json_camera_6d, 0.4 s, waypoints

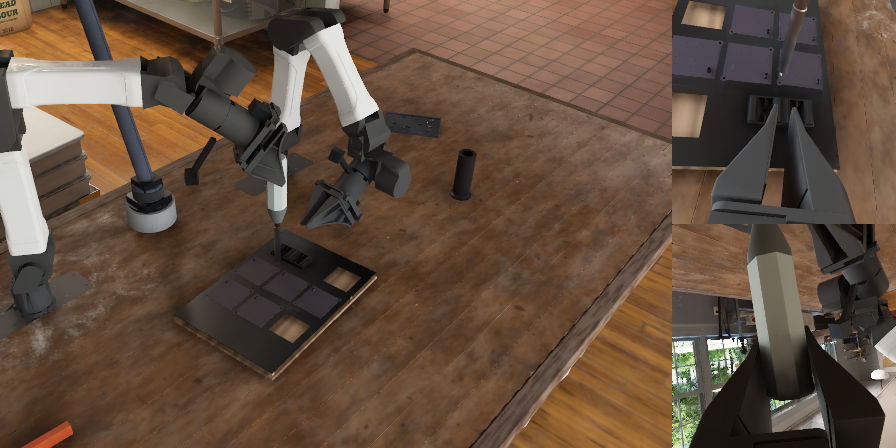R -101 -83 1192, 75 41 53, -23 -59 78, 34. L -54 -5 1329, -59 77 -23, -75 -42 51, 12. Camera 883, 4 -80 -60
{"right": {"position": [-0.101, -0.083, 1.192], "rotation": [-0.626, 0.701, 0.343, -0.230, -0.585, 0.778], "gripper": 0.034}, "left": {"position": [-0.054, -0.005, 1.329], "rotation": [-0.294, -0.473, -0.830, -0.752, -0.422, 0.506], "gripper": 0.012}}

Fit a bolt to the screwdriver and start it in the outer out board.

{"right": {"position": [-0.101, -0.080, 1.195], "rotation": [-0.629, 0.694, 0.349, -0.224, -0.592, 0.774], "gripper": 0.024}, "left": {"position": [-0.054, -0.005, 1.328], "rotation": [-0.294, -0.473, -0.830, -0.752, -0.421, 0.507], "gripper": 0.012}}
